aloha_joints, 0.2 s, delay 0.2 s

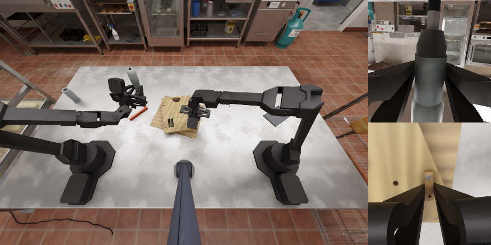R joints 63 26 87 0 67 75, 267 -56 809, 0 0 -100, -21 -98 0, 8. L joints 68 -15 139 -104 58 -54, 342 215 1000, 97 -20 -13, 21 98 0, 29. Head 0 60. Camera -93 0 1412, 50 0 -87, 0 -100 0
[1.194, -0.259, 2.423, -1.808, 1.018, -0.949, 0.44, 1.107, 0.461, 1.510, 0.001, 1.172, 1.315, 0.13, 0.001, 1.046]

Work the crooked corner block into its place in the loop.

[1.194, -0.259, 2.423, -1.808, 1.018, -0.949, 0.29, 1.104, 0.452, 1.526, 0.004, 1.161, 1.196, 0.00, 0.001, 1.046]
